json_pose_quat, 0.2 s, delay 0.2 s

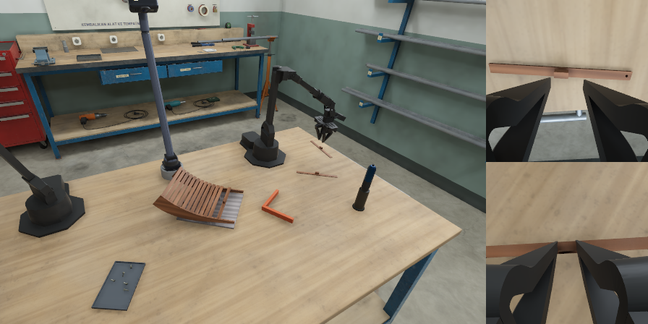R 204 -722 60, -24 46 -86, 82 56 7, 17. L 122 790 58, 0 1 -100, -99 14 0, 32. Camera 1048 -253 751, -72 43 -54, 49 87 4
{"right": {"position": [0.204, -0.722, 0.060], "rotation": [0.220, -0.441, -0.856, -0.155], "gripper": 0.017}, "left": {"position": [0.122, 0.790, 0.058], "rotation": [0.002, -0.656, 0.755, 0.003], "gripper": 0.032}}

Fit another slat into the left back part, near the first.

{"right": {"position": [0.243, -0.661, 0.071], "rotation": [0.150, -0.235, -0.938, -0.207], "gripper": 0.007}}
